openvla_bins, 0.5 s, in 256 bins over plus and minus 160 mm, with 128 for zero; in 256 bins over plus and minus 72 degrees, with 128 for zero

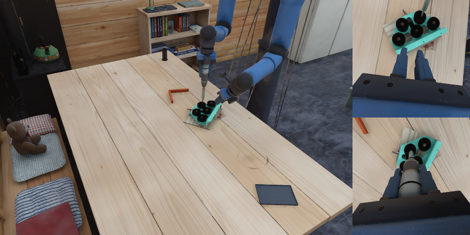R 153 -230 1410, -1 80 60, 100 -4 6, 36. L 215 -82 1304, -31 31 90, 88 -28 40, 20. Base. Camera 891, 1 -80 -60

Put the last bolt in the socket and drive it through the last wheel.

127 131 129 128 128 128 0 128 128 128 128 128 128 53 128 128 128
